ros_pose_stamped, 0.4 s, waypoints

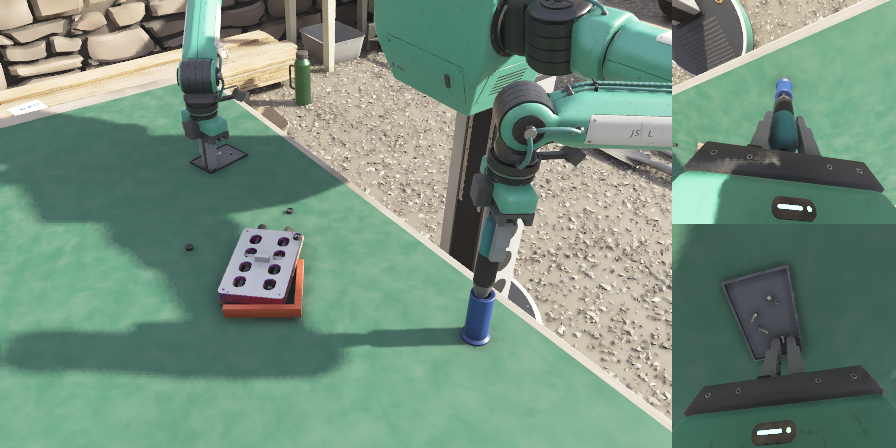R 491 -310 775, 0 0 -100, -19 98 0, 10. L 368 424 953, 3 -2 -100, 51 86 -1, 33. Base. Camera 975 886 1527, -46 -66 -59, -82 57 0
right_pose: {position: {x: 0.4909, y: -0.3101, z: 0.7750}, orientation: {x: -0.098, y: 0.995, z: 0.000, w: 0.002}}
right_gripper: {position: 0.0097}
left_pose: {position: {x: 0.3684, y: 0.4237, z: 0.9534}, orientation: {x: 0.264, y: 0.964, z: -0.008, w: 0.017}}
left_gripper: {position: 0.0330}
base: {forward: 0.0000, left: 0.0000, turn_left: 0.000}

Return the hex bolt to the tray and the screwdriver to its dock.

right_pose: {position: {x: 0.4913, y: -0.3098, z: 0.7746}, orientation: {x: -0.098, y: 0.995, z: 0.001, w: 0.002}}
right_gripper: {position: 0.0098}
left_pose: {position: {x: 0.3666, y: 0.4215, z: 0.9525}, orientation: {x: 0.267, y: 0.963, z: -0.010, w: 0.023}}
left_gripper: {position: 0.0000}
base: {forward: 0.0001, left: -0.0001, turn_left: 0.000}
